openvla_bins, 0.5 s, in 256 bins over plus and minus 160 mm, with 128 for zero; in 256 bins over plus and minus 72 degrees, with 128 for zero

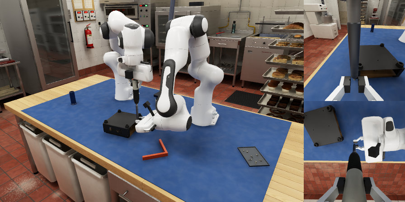R -82 -82 1095, 2 91 41, 80 23 -56, 30. L -67 103 1174, -87 -1 49, 46 -37 81, 12. Camera 717, -3 -91 -40

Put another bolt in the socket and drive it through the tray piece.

125 116 130 128 128 128 0 131 129 126 128 128 128 42
